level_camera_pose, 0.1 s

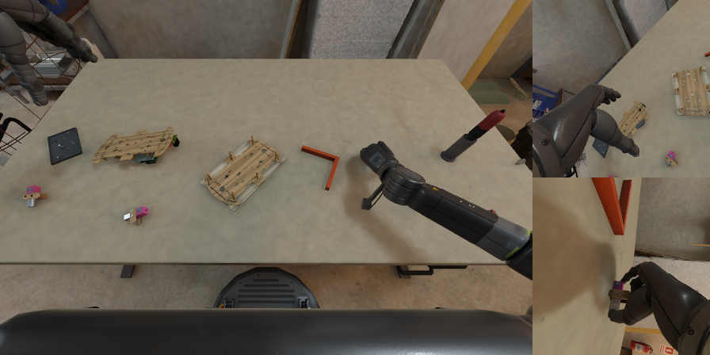R 370 563 422, 58 64 51, -60 -9 80, 38, tips 15 11 125, 15 84 125, 6 45 63, -10 43 56, -22 42 51. L -327 200 321, 0 100 0, -18 0 -98, 96, tips 15 12 123, 21 -106 124, 4 -106 125, -13 -107 122, -28 -104 102. Base. Head 0 55. Camera 587, 0 85 53, 100 0 0
R593641355558564551440491580038t500500500i500500500m500500500r500500500l500500500 L418550330500600500482500402096t500500500i500500500m500500500r500500500l500500500 B500500500 E500500

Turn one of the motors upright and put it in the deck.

R593641355558564551440491580040t500499500i499502500
